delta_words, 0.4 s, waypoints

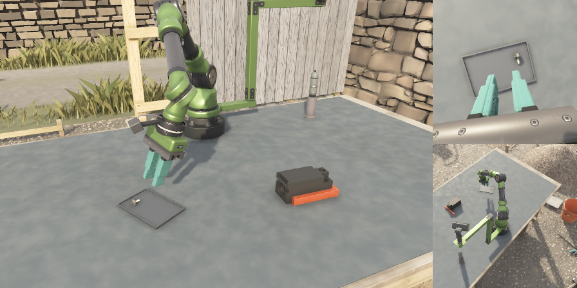R -156 407 680, -35 93 -9, -71 -19 68, 25. Camera 493, 0 43 90, 100 1 0

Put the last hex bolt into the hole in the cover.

R left 63 down 31 near 9 tipaway 2 ccw 4 tipright 1
